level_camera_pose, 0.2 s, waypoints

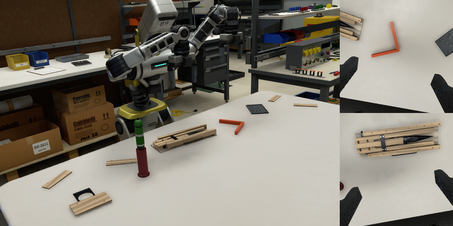R 36 342 1330, 0 100 0, 81 0 58, 110. L 281 293 1546, -1 100 0, 81 1 59, 110. Base. Camera 1398, -2 34 94, 100 7 0
R509585583500600500581500558110 L570573636499600500581501559110 B500500500

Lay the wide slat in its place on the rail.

R512585585500600500579500562110 L572573641499600500579501562110 B505500482
